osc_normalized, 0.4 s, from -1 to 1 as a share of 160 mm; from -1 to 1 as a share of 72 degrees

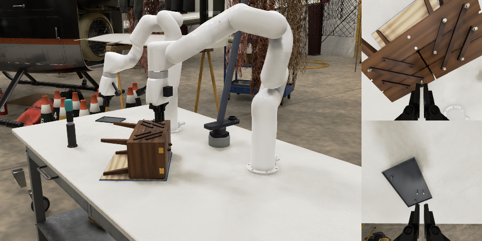R 236 -694 113, 13 -15 -98, 98 18 10, 8. L 371 72 221, 0 0 -100, -94 -34 0, 6. Camera 1191 1366 635, -56 -78 -27, -81 58 -2

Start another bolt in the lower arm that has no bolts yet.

[-0.045, -0.215, -0.238, -0.081, 0.002, 0.006, 0.80, 0.004, 0.010, -0.045, 0.002, -0.004, 0.002, 1.00]
